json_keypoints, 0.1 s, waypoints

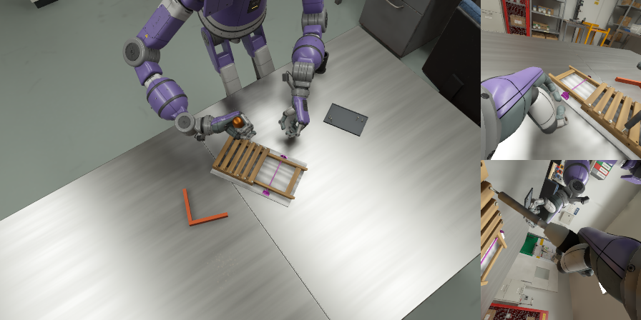R 450 -279 174, 96 27 -10, -24 95 21, 0, tips 34 65 102, 20 37 70, 5 35 69, -9 32 63. L 434 -136 57, 0 -70 -71, -100 0 0, 3, tips 17 -34 107, 18 -60 108, 7 -43 74, -10 -40 66. Base. Camera 899 -590 1100, -39 22 -89, 55 84 -3
{"right": {"points": [335.0, -311.2, 185.8, 452.5, -288.7, 172.0, 447.7, -269.8, 176.2], "thumb": [34.4, 65.3, 101.7], "index": [19.6, 36.6, 69.7], "middle": [5.2, 35.4, 69.3], "ring": [-9.1, 31.9, 63.5]}, "left": {"points": [434.5, -51.3, 142.5, 422.5, -135.7, 57.2, 445.4, -135.8, 57.1], "thumb": [17.2, -34.0, 106.7], "index": [18.2, -60.4, 107.8], "middle": [6.6, -43.3, 73.9], "ring": [-10.1, -40.3, 65.7]}, "base": [0.0, 0.0, 0.000]}

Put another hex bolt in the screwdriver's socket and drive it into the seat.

{"right": {"points": [333.3, -308.2, 185.6, 451.0, -286.2, 172.6, 446.1, -267.1, 176.2], "thumb": [32.3, 72.9, 96.4], "index": [20.9, 45.6, 55.3], "middle": [4.7, 45.4, 56.3], "ring": [-10.2, 43.8, 54.2]}, "left": {"points": [435.4, -50.9, 143.0, 422.5, -135.4, 58.0, 445.8, -135.5, 57.7], "thumb": [17.6, -35.0, 105.8], "index": [18.0, -59.4, 107.6], "middle": [6.6, -43.3, 73.4], "ring": [-10.2, -40.8, 65.5]}, "base": [0.2, -0.1, 0.001]}
